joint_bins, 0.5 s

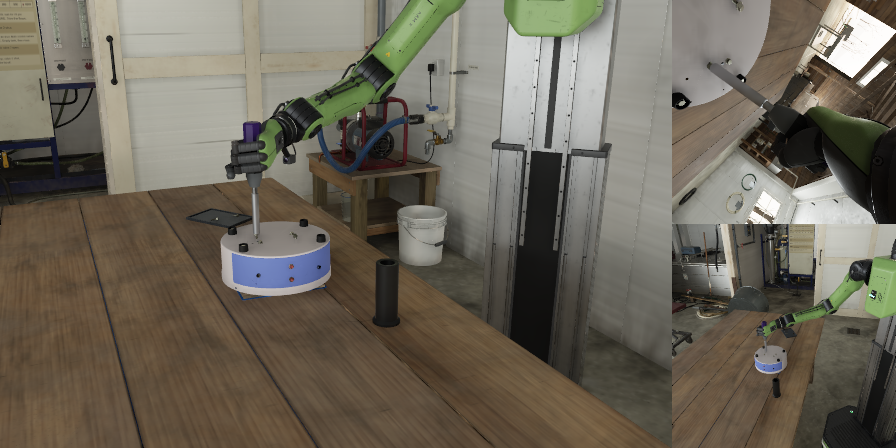R joints -2 39 84 -6 -54, 570 -481 245, 71 -70 -12, 68 72 -17, 0, tips 35 65 102, 20 37 68, 6 37 68, -9 33 64. Torso joints 841. Base. Camera 1530 242 508, -85 -43 -31, -45 89 -1

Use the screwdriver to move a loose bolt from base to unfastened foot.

127 131 134 123 131 0 128 128 128 128 128 128 128 128 129 128 128 128 128 128 128 128
